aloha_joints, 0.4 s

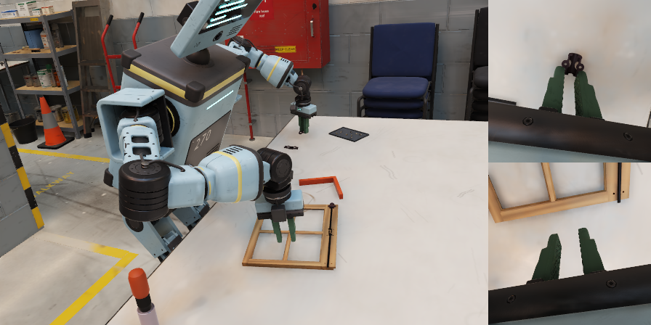R joints 114 58 -101 122 -99 74 -40, 428 -241 113, 6 8 -99, 96 27 8, 24. L joints 99 114 -108 104 -95 58 -122, 194 655 36, -4 5 -100, -91 41 6, 15. Torso joints 418. Base. Camera 775 -1096 755, -41 81 -42, 91 41 -11
[1.731, 1.987, -1.877, 1.817, -1.664, 1.017, -2.135, 0.13, 1.985, 1.015, -1.768, 2.137, -1.727, 1.294, -0.702, 0.22, 0.418, 0.000, 0.000, 0.000]

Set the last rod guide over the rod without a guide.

[1.694, 1.819, -1.765, 2.057, -1.871, 1.362, -1.393, 0.09, 1.862, 1.102, -1.702, 2.119, -1.706, 0.899, -1.059, 0.22, 0.420, 0.000, 0.000, 0.000]
